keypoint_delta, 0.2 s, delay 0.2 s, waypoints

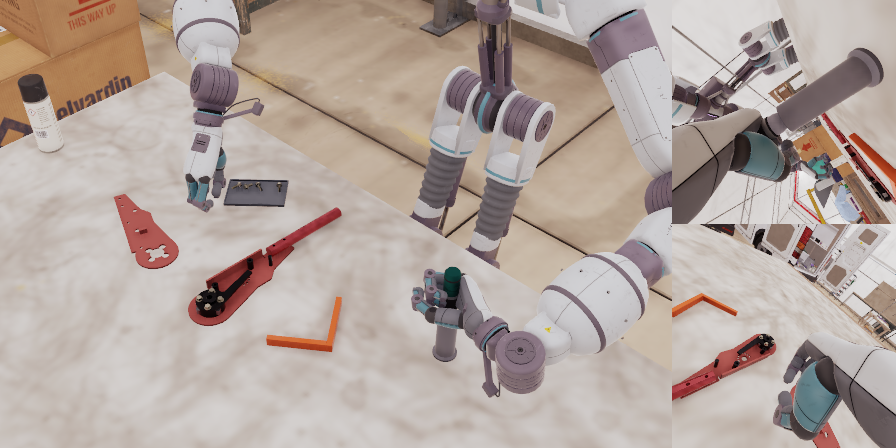R -299 1086 1309, 0 100 0, -34 0 -94, 6, tips 24 40 133, 26 77 135, 9 55 92. L 104 1043 997, -95 -4 31, -32 5 -95, 0, tips 47 -77 128, 30 -52 80, 8 -50 80. Base. Camera 1970, -2 66 75, 100 3 0

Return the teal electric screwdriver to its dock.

R500500500501499505498499496t500500500i500500500m500500500 L500507499500501502500501502t499498498i501493493m500500499 B500500500
